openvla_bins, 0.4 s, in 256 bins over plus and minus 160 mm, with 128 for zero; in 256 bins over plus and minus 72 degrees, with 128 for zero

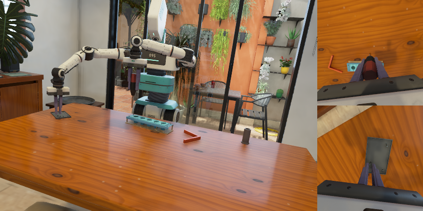R -660 43 1539, -10 97 23, 81 -6 58, 12. L -145 -104 1348, -9 97 25, -94 -16 30, 34. Base. Camera 500, 10 -97 -23

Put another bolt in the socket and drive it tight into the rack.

124 130 135 127 133 129 24 128 128 128 128 128 128 0 128 128 128
